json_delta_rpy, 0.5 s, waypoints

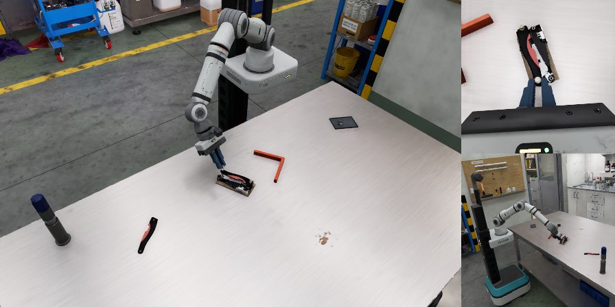R 495 -546 59, 53 12 -84, 22 -98 0, 11. Base. Camera 1213 -1046 979, -57 43 -70, 59 81 2

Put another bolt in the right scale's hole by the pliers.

{"arm": {"position": {"x": -0.2, "y": 0.5, "z": -2.6}, "rotation": {"roll": 1.1, "pitch": -0.1, "yaw": 0.0}, "grip": 0.00}, "base": {"forward": -0.1, "left": 0.0, "turn_left": 0.0}}
